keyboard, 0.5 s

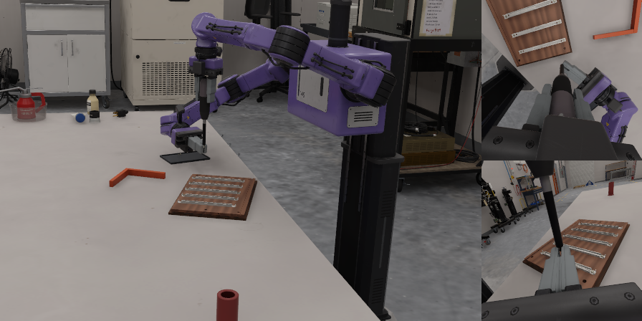R -101 572 1984, 54 12 -83, -84 0 -54, 3. L -94 408 1973, 0 100 0, -85 0 53, 32. Base. Camera 667, 1 29 96, 100 -4 0

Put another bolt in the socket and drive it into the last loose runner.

R> d1 f1 s3 k9 l6 z3 L> x10
